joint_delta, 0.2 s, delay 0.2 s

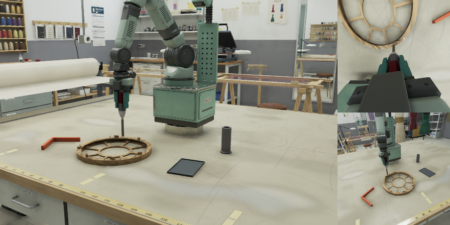R joints 20 26 0 136 1 18 -33, 313 -145 171, 1 0 -100, 21 -98 0, 32. Camera 1460 827 465, -83 -52 -22, -53 85 0

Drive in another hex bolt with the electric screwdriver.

R497509498499499494502468
